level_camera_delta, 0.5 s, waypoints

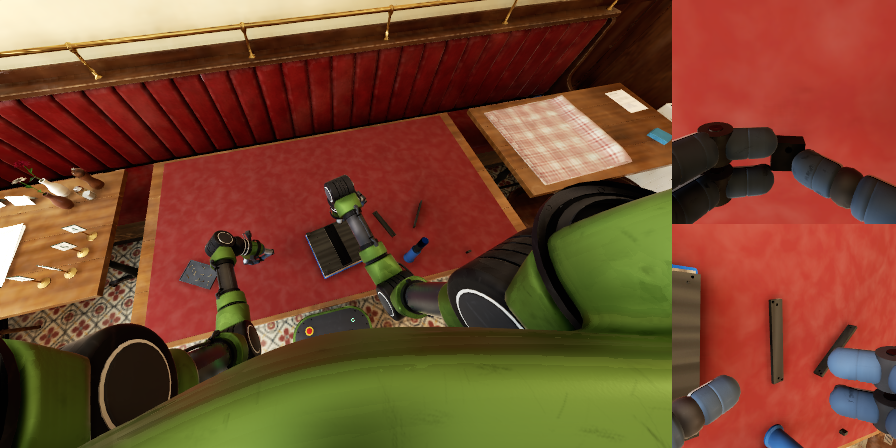R 80 779 454, 50 76 41, 59 -65 48, 47, tips 0 -32 130, 12 31 131, -12 32 131. L -320 928 293, 0 100 1, 96 0 28, 8, tips 0 13 129, 12 -12 131, -12 -12 130. Base. Camera 1737, 0 90 44, 100 0 0

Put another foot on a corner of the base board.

R499499500500500500501t500500500i500500500m500499500 L500485500500500500492t500493496i500505497m500506497 B500500500
